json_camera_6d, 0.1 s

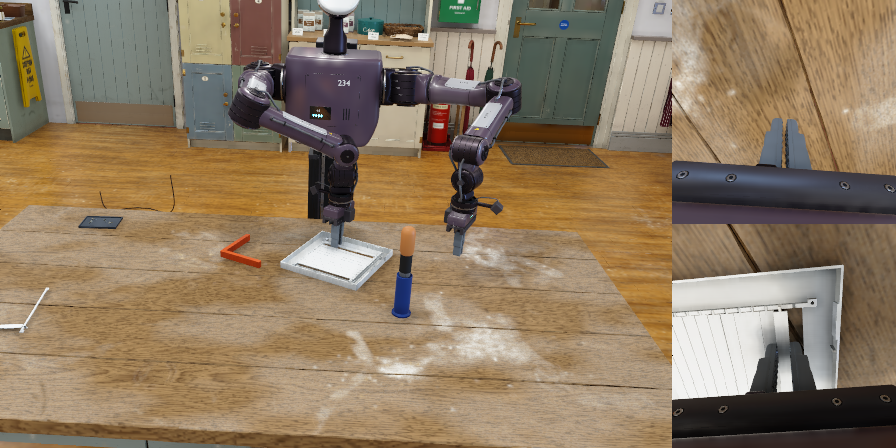R 2 53 1873, -7 92 38, 47 -30 83, 13. L 330 71 1719, -3 90 42, -48 36 -80, 4. Base. Camera 862, 4 -91 -42
{"right": {"position": [0.002, 0.053, 1.873], "rotation": [-0.879, -0.239, 0.412, 0.471, -0.303, 0.829], "gripper": 0.013}, "left": {"position": [0.330, 0.071, 1.719], "rotation": [0.877, 0.230, -0.421, -0.479, 0.358, -0.801], "gripper": 0.004}, "base": [0.000, 0.000, 0.000]}

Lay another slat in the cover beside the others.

{"right": {"position": [0.001, 0.056, 1.876], "rotation": [-0.880, -0.239, 0.410, 0.469, -0.305, 0.829], "gripper": 0.008}, "left": {"position": [0.330, 0.071, 1.719], "rotation": [0.877, 0.228, -0.423, -0.479, 0.358, -0.801], "gripper": 0.007}, "base": [0.000, 0.000, 0.000]}
